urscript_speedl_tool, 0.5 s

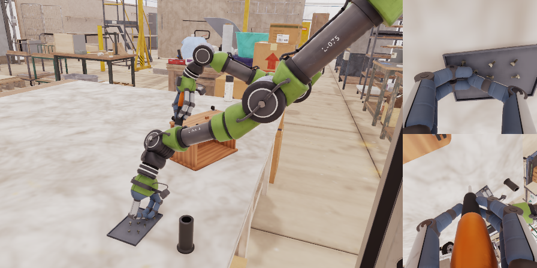R -66 312 1012, -17 87 -46, 59 -28 -76, 19, tips 0 -18 145, 12 19 146, -12 17 146. L -148 564 739, 0 100 0, -56 1 -83, 0, tips 0 6 127, 12 -5 129, -12 -5 128. Base. Camera 565, 1 35 94, 100 -4 0

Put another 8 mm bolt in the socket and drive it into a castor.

speedl(in_tool([0.000, 0.000, 0.000, 0.00, 0.00, 0.00]), a=5) # right
rq_move(247) # right
set_thumb([0.000, 0.000, 0.000]) # right
set_index([0.000, 0.000, 0.000]) # right
set_middle([0.000, 0.000, 0.000]) # right
speedl(in_tool([-0.002, 0.000, -0.003, 0.00, 0.00, 0.00]), a=5) # left
rq_move(254) # left
set_thumb([0.000, -0.005, 0.000]) # left
set_index([0.000, 0.002, -0.002]) # left
set_middle([0.000, 0.003, 0.000]) # left
set_base([0.000, 0.000, 0.000])
